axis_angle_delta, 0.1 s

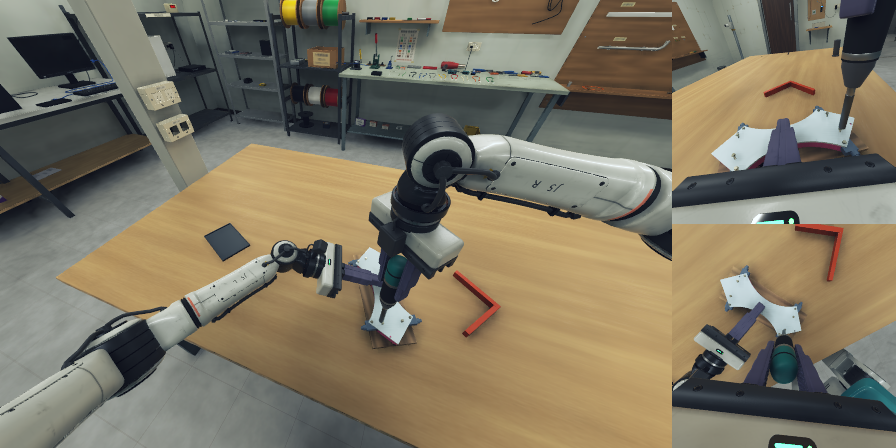R 374 -106 209, 0 0 -100, -86 -50 1, 36. L 471 -117 60, -3 -93 -37, -100 3 0, 0. Base. Head 0 44. Camera 152 0 575, 72 0 -69, 0 -100 0

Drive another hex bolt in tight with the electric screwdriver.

right position: -0.1 -0.5 -0.1; rotation: -0.36 0.93 0.00 0.3; gripper: 0.0
left position: 0.0 0.1 -0.5; rotation: 1.00 0.04 0.06 0.7
base: 0.0 0.0 0.0
